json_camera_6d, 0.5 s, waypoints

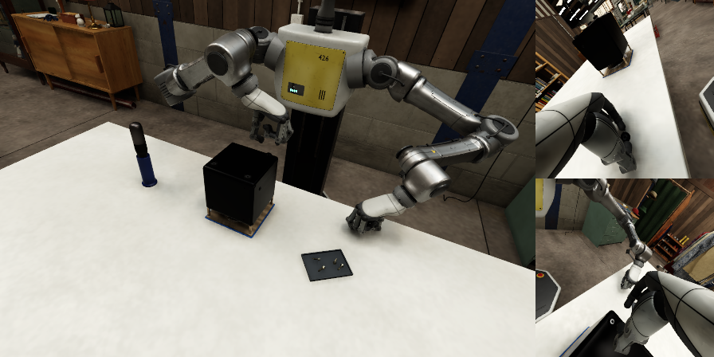R 4 -95 714, -8 78 62, 98 17 -9, 15, tips 16 29 122, 18 73 124, 7 47 80, -11 43 71. L 282 152 806, -8 78 62, 99 1 11, 11, tips 17 -32 121, 18 -70 122, 7 -47 78, -11 -44 69. Base. Camera 599, 7 -78 -62
{"right": {"position": [0.004, -0.095, 0.714], "rotation": [0.177, -0.599, 0.781, 0.981, 0.168, -0.093], "gripper": 0.015, "thumb": [0.016, 0.029, 0.122], "index": [0.018, 0.073, 0.124], "middle": [0.007, 0.047, 0.080], "ring": [-0.011, 0.043, 0.071]}, "left": {"position": [0.282, 0.152, 0.806], "rotation": [-0.078, -0.621, 0.780, 0.994, 0.013, 0.110], "gripper": 0.011, "thumb": [0.017, -0.032, 0.121], "index": [0.018, -0.070, 0.122], "middle": [0.007, -0.047, 0.078], "ring": [-0.011, -0.044, 0.069]}, "base": [0.000, 0.000, 0.000]}

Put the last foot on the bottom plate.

{"right": {"position": [0.004, -0.095, 0.714], "rotation": [0.178, -0.604, 0.777, 0.981, 0.171, -0.092], "gripper": 0.016, "thumb": [0.016, 0.029, 0.122], "index": [0.018, 0.073, 0.124], "middle": [0.007, 0.047, 0.080], "ring": [-0.011, 0.043, 0.071]}, "left": {"position": [0.282, 0.153, 0.807], "rotation": [-0.078, -0.622, 0.779, 0.994, 0.010, 0.108], "gripper": 0.005, "thumb": [0.017, -0.036, 0.121], "index": [0.018, -0.066, 0.122], "middle": [0.007, -0.047, 0.072], "ring": [-0.011, -0.045, 0.063]}, "base": [0.000, -0.001, 0.001]}
